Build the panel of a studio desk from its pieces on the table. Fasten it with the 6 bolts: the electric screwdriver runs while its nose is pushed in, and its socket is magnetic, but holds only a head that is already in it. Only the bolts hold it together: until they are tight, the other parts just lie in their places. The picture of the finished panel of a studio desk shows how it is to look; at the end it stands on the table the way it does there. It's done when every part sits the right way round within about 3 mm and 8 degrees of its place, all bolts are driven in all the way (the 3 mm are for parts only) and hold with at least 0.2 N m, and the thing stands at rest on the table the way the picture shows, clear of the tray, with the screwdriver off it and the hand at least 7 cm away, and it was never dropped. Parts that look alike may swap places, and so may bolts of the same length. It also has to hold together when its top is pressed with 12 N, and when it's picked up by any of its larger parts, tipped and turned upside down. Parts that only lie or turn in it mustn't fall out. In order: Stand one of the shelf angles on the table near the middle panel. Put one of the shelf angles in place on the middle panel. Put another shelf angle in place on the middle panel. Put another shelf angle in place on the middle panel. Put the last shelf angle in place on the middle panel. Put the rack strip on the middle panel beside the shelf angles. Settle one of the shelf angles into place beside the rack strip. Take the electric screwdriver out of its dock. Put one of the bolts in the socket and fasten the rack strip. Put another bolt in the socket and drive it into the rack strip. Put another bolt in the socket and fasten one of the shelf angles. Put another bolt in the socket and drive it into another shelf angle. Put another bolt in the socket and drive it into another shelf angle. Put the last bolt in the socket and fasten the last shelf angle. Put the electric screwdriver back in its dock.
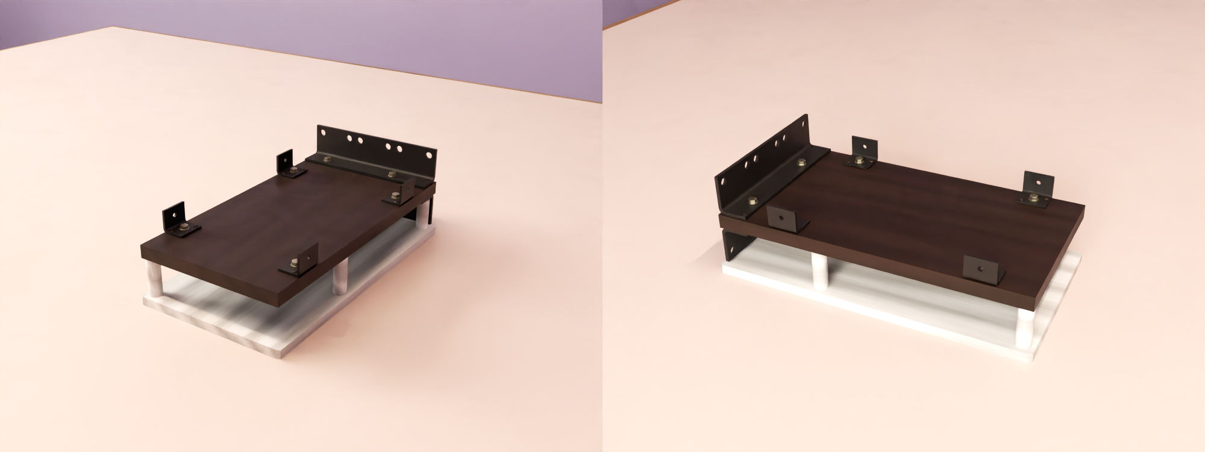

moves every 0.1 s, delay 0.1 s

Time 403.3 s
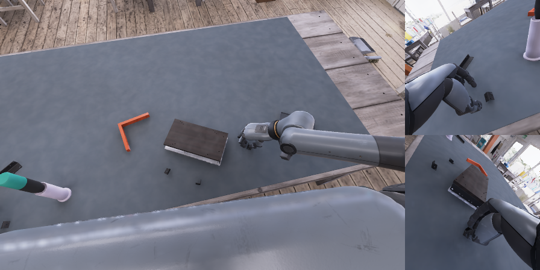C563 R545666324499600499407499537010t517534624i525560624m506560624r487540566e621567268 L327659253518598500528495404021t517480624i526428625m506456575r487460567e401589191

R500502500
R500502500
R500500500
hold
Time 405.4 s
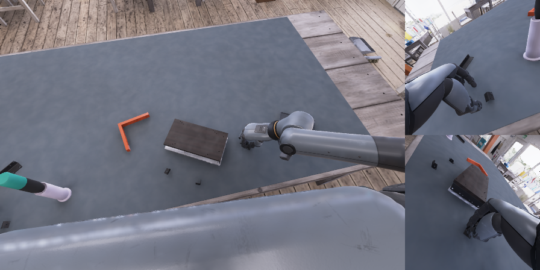C563 R545666324499600499407499537000t517541623i524555624m506553624r487540562e621567268 L327659254518598500528495404021t517480624i526428625m506456575r487460567e401589191

Rr500500497
Rt502515494
Rr500501497
hold
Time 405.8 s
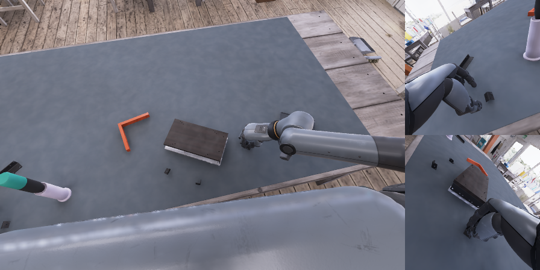C563 R545666324499600499407499537000t517541624i524555624m506553624r487541559e621567268 L327659254518598500528495404021t517480624i526428625m506456575r487460567e401589191

Rr500501498
Rr500501499
Rr500501499
Rr500501499
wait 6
Ri499491497
R500493500
R500482501500501500500
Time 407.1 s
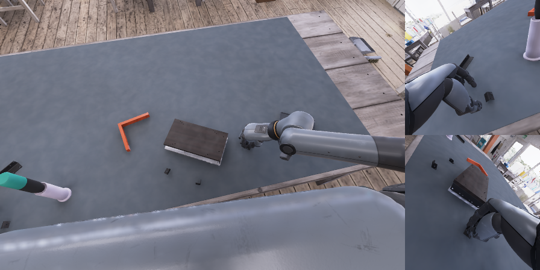C563 R545666324499600499407499537000t517541623i524555625m506553624r486543556e621566268 L327659253518598500528495404021t517480624i526428625m506456575r487460567e401589191

R498473508500506500500
R494469518500514500500
R490468526499520500500
R488467530500524500500
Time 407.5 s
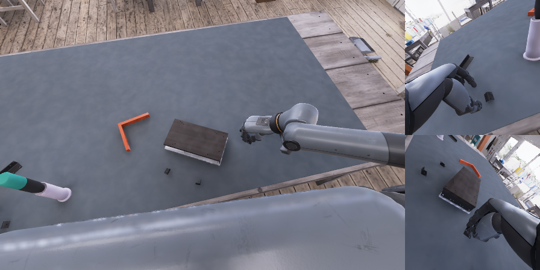C563 R543654329499600499413499550000t517541623i524555625m506553624r486543556e622565265 L327659254518598500528495404021t517480624i526428625m506456575r487460567e401589191

R486469531500527500500
R483471528500529500500m500493497
R480476522500530500500
R478482516501531500500
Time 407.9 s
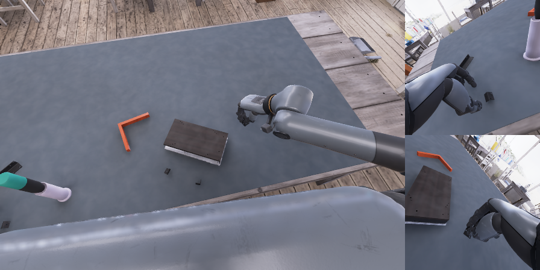C563 R536640342498600499441500580000t517541623i524555625m506553624r486543556e616579265 L326659254518598500528495404021t517480624i526428625m506456575r487460567e400589191

R475489509501531499500
R473496502500530499500
R472503493500530500500
R471509485500530500500e458536504
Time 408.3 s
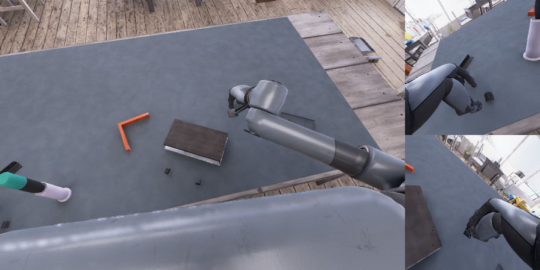C563 R525637345498600500483500599000t517541623i524555625m506553625r486543556e601598267 L327659253518598500528495404021t517480624i526428625m506456575r487460567e401589191

R471514481500529499500
R472517481500526499500
R479519486500518500500
R489521493500508500500t502514495i499491496
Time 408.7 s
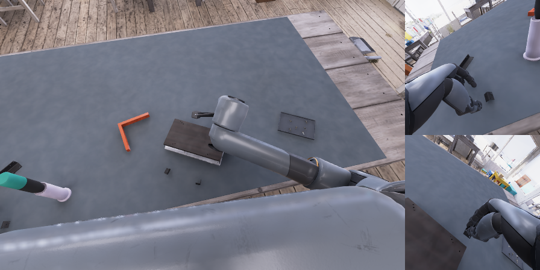C563 R514643338497600501524500597000t517541623i524555625m506553625r486543556e585609267 L327659253518598500528495404021t517480624i526428625m506456575r487460567e401589191

R497516497
R499508499
hold
hold
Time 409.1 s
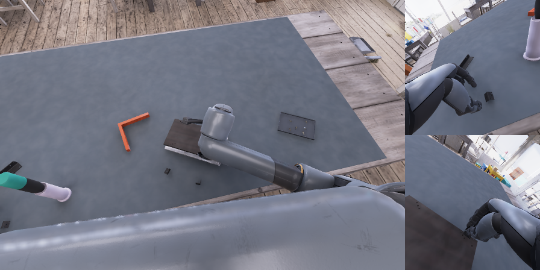C563 R512648337498600501528500596000t517541624i524554624m506553625r486543556e583610266 L326659253518598500528495404021t517480624i526428625m506456575r487460567e400589191

hold
hold
hold
hold
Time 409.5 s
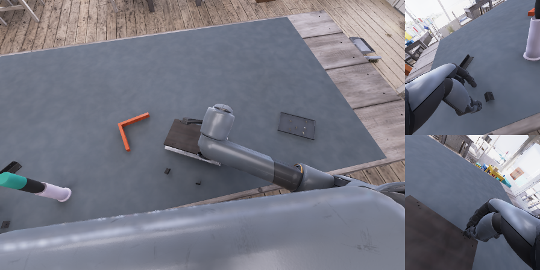C563 R512648337498600501528500596000t517541624i524554624m506553625r486543556e583610266 L327659254518598500528495404021t517480624i526428625m506456575r487460567e401589191

hold
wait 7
Rt503515495
hold
hold
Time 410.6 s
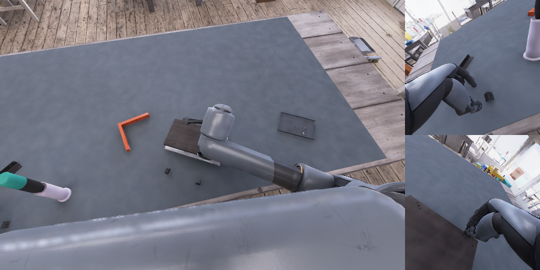C563 R512648337498600501528500596000t517541624i524554624m506553625r486543556e583610266 L327659253518598500528495404021t517480624i526428625m506456575r487460567e401589191

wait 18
Rm500492496
hold
R500502500500500499500t502514494
R500508501499499499500m500493496
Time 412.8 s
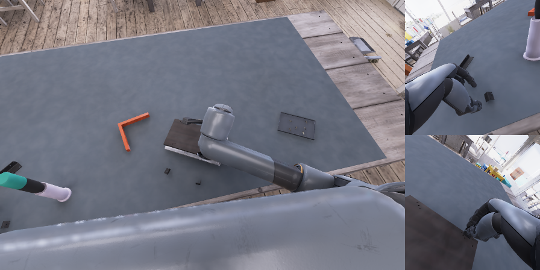C563 R512648337498600501528500596000t517541624i524554624m506553624r486543556e583610266 L327659254518598500528495404021t517480624i526428625m506456575r487460567e401589191

R500511501499498499500
R499511501
R499508500t502515495
Re501498502
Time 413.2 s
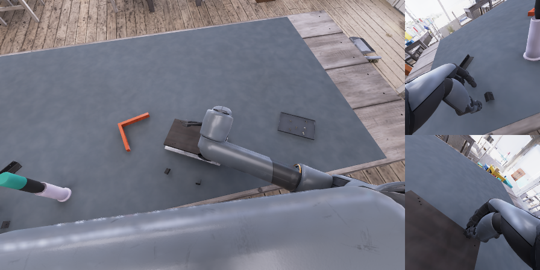C563 R512653337499600500526500596000t517540623i524554624m506552624r486543556e582610266 L327659253518598500528495404021t517480624i526428625m506456575r487460567e401589191

hold
hold
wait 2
R500501500
R500502500
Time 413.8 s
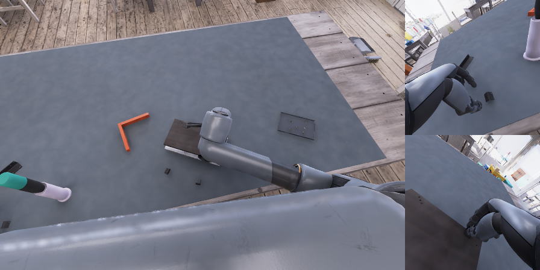C563 R512653337499600500526500596000t517540624i524554624m506553624r486543556e583610267 L327659254518598500528495404021t517480624i526428625m506456575r487460567e401589191

R500502500
R500503500
hold
R500500500
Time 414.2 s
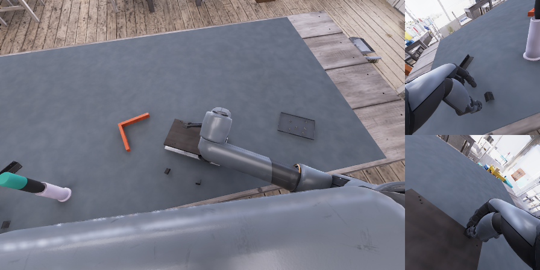C563 R512654338499600500526500596000t517541624i524554624m506553624r486543556e583610267 L327659254518598500528495404021t517480624i526428625m506456575r487460567e401589192

Rt502514495
hold
hold
hold
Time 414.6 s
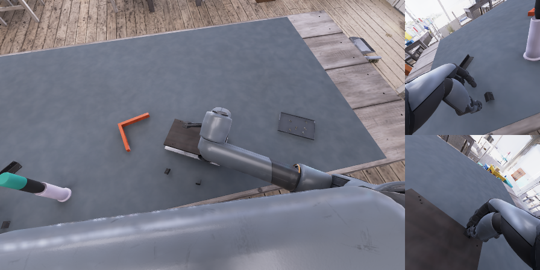C563 R512654337499600500526500596000t517540624i524554624m506553624r486543556e583610267 L327659253518598500528495404021t517480624i526428625m506456575r487460567e401589191

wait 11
Rm500494497
hold
hold
hold
hold
hold
hold
hold
hold
hold
hold
R500501501i499491496
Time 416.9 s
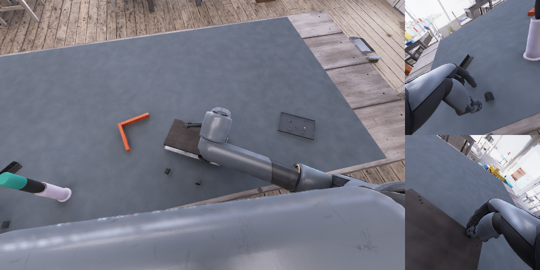C563 R512654337499600500526500596000t517541624i524554624m506553624r486543556e583610267 L327659253518598500528495404021t517480624i526428625m506456575r487460567e401589191

R501502501
R501502501
R501502501
hold
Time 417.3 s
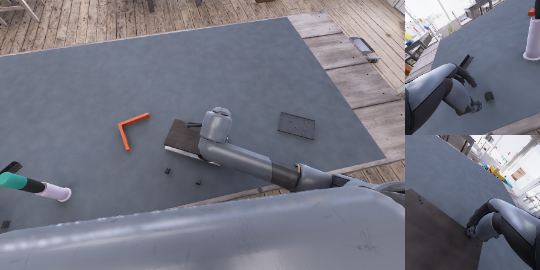C563 R512654338499600500526500596000t517540624i524554624m506553624r486543556e583610267 L327659254518598500528495404021t517480624i526428625m506456575r487460567e401589192

R502502502
hold
hold
R501502500
hold
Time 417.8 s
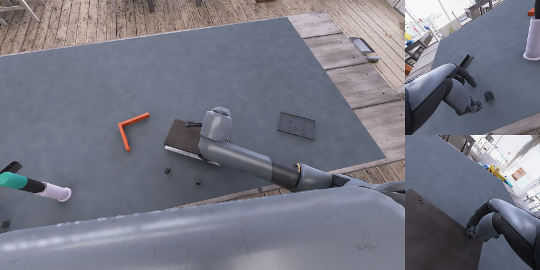C563 R512654338499600500526500596000t517540624i524554624m506553624r486543556e583610267 L327659254518598500528495404021t517480624i526428625m506456575r487460567e401589192

hold
R501502500
hold
hold
hold
hold
hold
hold
hold
hold
hold
hold
hold
Rt501514495
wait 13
Rt502514495
Rt501509498i500494498m500496499
Rt500501500i500499500m500499500
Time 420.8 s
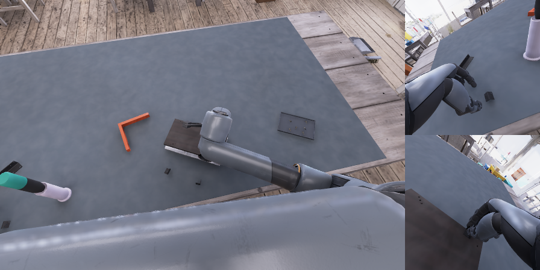C563 R512654338499600500526500596000t517540624i524554624m506553624r486543556e583610267 L327659254518598500528495404021t517480624i526428625m506456575r487460567e401589192

Rt500499500i500501500m500501500
Rt500498499i500501499m500501499
Rt500498499i500502499m500502499
Rt500497500i500503500m500503500
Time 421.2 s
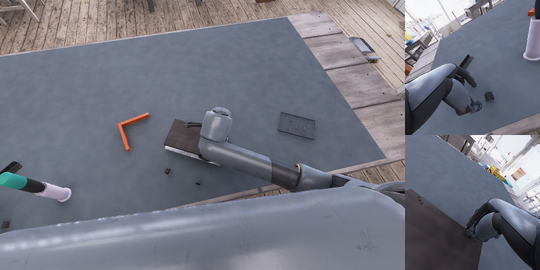C563 R512654338499600500526500596000t517539623i524556624m506554624r486543556e583610267 L327659254518598500528495404021t517480624i526428625m506456575r487460567e401589191

Rt500494500i500505500m500505500r500499503
Rt500493501i500503501r500499505
Rr500499505
Rt499494501r500499506
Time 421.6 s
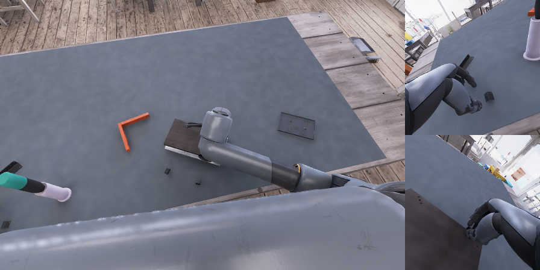C563 R512654338499600500526500596008t517536623i525560624m506559624r487542560e583610267 L327659254518598500528495404021t517480624i526428625m506456575r487460567e401589191

R500498499m500501501r500499505
R501490499t499495501r500499504
R504482500t500501500
R511480499r500500501
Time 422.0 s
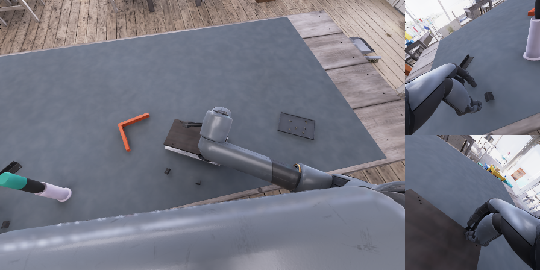C563 R512651338499600500526500596014t516530624i525560625m506560625r487540566e584610267 L327659253518598500528495404021t517480624i526428625m506456575r487460567e401589191

R516482499t500503500r500500501
R517485499t500502500
R514489499
R507494499
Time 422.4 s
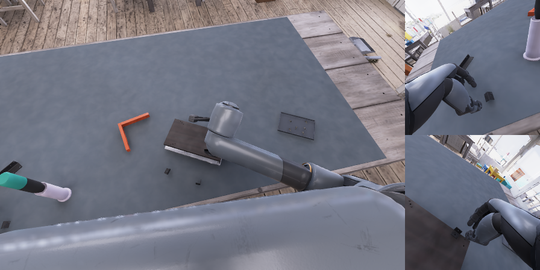C563 R518644337499600500526500596011t517533624i525560625m506560625r487540567e588608265 L326659254518598500528495404021t517480624i526428625m506456575r487460567e400589191

hold
hold
hold
hold
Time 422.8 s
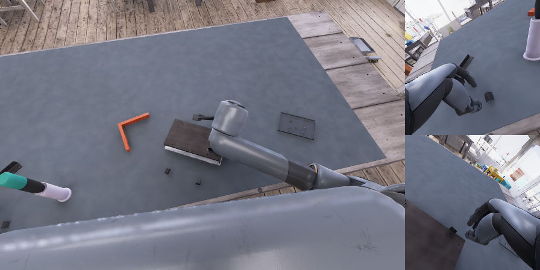C563 R519643337499600500526500596010t517533624i525560625m506560625r487540567e589607264 L327659254518598500528495404021t517480624i526428625m506456575r487460567e401589191

hold
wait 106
R498501493500499500500
R493504479500497500500e504500493
R488507466500496500500
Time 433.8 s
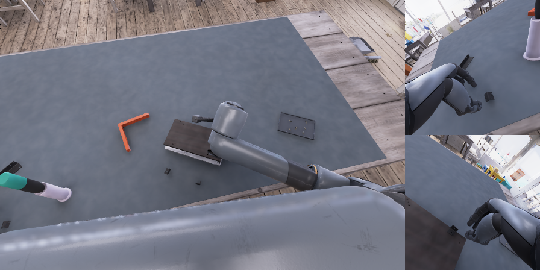C563 R518644333499600500524500597010t517533624i525560625m506560625r487540567e590607263 L327659253518598500528495404021t517480624i526428625m506456575r487460567e401589191

R485508458500495500500
R484509456500495500500
R485508457500495500500e502501483
R485508457500495500500
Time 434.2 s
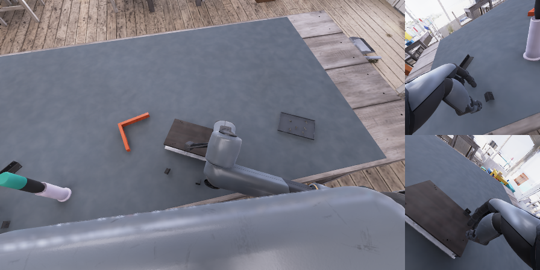C563 R511647314499600500517500599010t517533624i525560625m506560625r487540567e590609255 L327659254518598500528495404021t517480624i526428625m506456575r487460567e401589191

R485508457500494500500
R485508458499495501500
R486509460499495501500e499502487
R489512469500496500500
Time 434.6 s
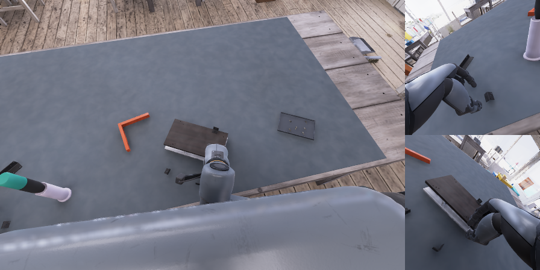C563 R505651296499600500509500600010t517533624i525560625m506560625r487540567e590610248 L327659254518598500528495404021t517480624i526428625m506456575r487460567e401589192

R494517484
R497517494
R499509499
hold
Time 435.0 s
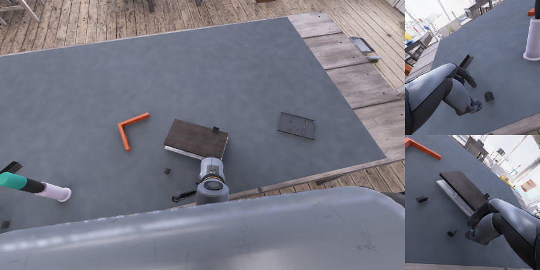C563 R503657291499600500508500600010t517533624i525560625m506560625r487540567e589610246 L327659253518598500528495404021t517480624i526428625m506456575r487460567e401589191

hold
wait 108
R499501499t500498500i500502500m500502500
R489503496500501500500t500497500i500503500m500503500
R479506492500503501500
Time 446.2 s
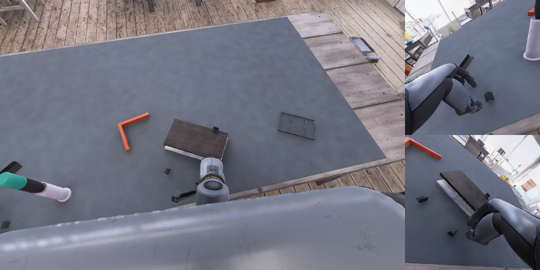C563 R502657291499600500508500600012t517533624i525561625m506561625r487540567e587611246 L326659254518598500528495404021t517480624i526428625m506456575r487460567e401589191

R474507489500504501500e473511498
R475509489500504500500
R483513493
R494515497
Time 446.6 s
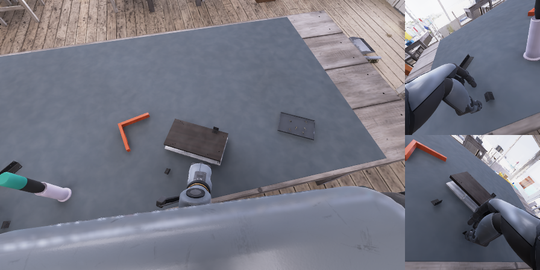C563 R492661287499600500513500599016t517531624i525563625m506563625r487540567e577615245 L327659254518598500528495404021t517480624i526428625m506456575r487460567e401589191

R501510499
R504504499
R505501499
R505500500
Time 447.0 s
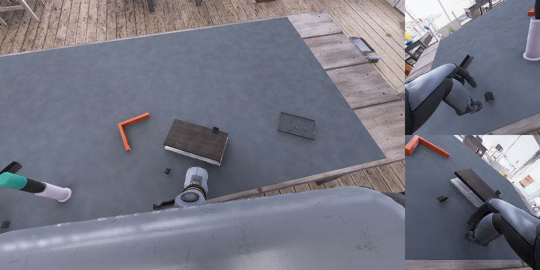C563 R492665286498600500513500599016t517530624i525563625m506563625r487540567e578615244 L326659253518598500528495404021t517480624i526428625m506456575r487460567e400589191

R505500500
R505500500
R505500500
R505499500t500503500i500497500m500497500
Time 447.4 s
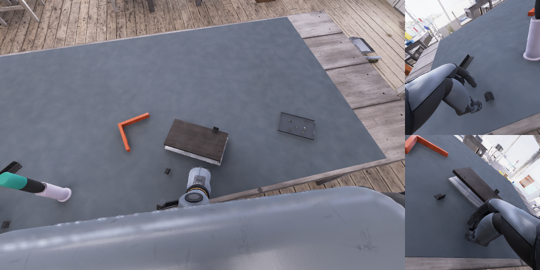C563 R494665286498600500513500599016t517530624i525563625m506563625r487540567e580614244 L327659254518598500528495404021t517480624i526428625m506456575r487460567e401589191

R506493501t501506499m500497499
R508486502t501511497i500495499m500495498r500500498
R516485504t500501500i500499500m500499500r500500501e515494502
R524488505r500500501
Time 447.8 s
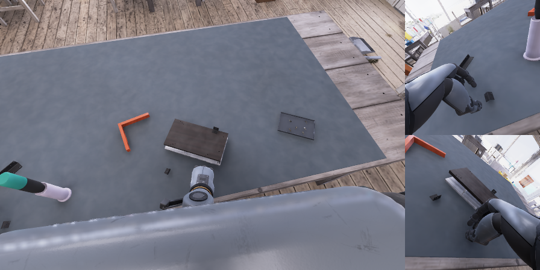C563 R497661287498600500513500599007t517536623i525560625m506560624r487540566e582613243 L327659254518598500528495404021t517480624i526428625m506456575r487460567e401589191

R527491505r500500501
R524492505
R514495503t500499500
hold
